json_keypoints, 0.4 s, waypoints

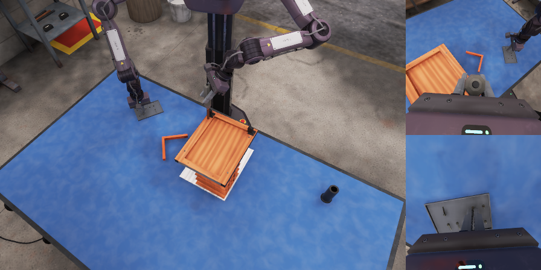R 359 -342 15, 0 0 -100, 53 -85 0, 4. L 455 41 323, 29 -51 -81, -87 -50 0, 29. Base. Camera 1208 247 1186, -54 -16 -83, -23 97 -4
{"right": {"points": [359.1, -342.6, 135.0, 352.7, -332.2, 15.1, 365.4, -352.3, 15.0]}, "left": {"points": [420.4, 102.3, 419.7, 434.4, 28.9, 322.7, 476.6, 53.3, 322.5]}, "base": [0.0, 0.0, 0.000]}

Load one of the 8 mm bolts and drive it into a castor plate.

{"right": {"points": [359.8, -343.9, 138.7, 353.5, -334.0, 18.7, 365.5, -352.9, 18.6]}, "left": {"points": [420.2, 102.3, 415.0, 446.6, 36.0, 318.0, 464.0, 46.1, 317.9]}, "base": [0.0, -0.1, 0.000]}
